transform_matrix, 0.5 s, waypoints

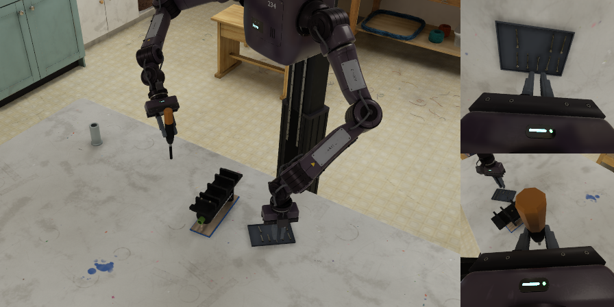R 497 -64 244, 19 74 -65, 97 -25 0, 28. L 389 390 41, 0 0 -100, -87 49 0, 12. Base. Camera 1302 1258 1332, -50 -62 -61, -78 62 1
right matrix: 0.164 0.967 0.195 0.497 0.626 -0.254 0.738 -0.064 0.763 0.001 -0.647 0.244; gripper: 0.028
left matrix: -0.493 -0.870 -0.002 0.389 -0.870 0.493 -0.005 0.390 0.005 -0.001 -1.000 0.041; gripper: 0.012
base: 0.000 0.000 0.000

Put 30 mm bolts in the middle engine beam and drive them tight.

right matrix: 0.165 0.967 0.192 0.489 0.625 -0.254 0.738 -0.183 0.763 -0.002 -0.647 0.240; gripper: 0.000
left matrix: -0.494 -0.870 -0.002 0.388 -0.870 0.494 -0.004 0.390 0.005 0.000 -1.000 0.041
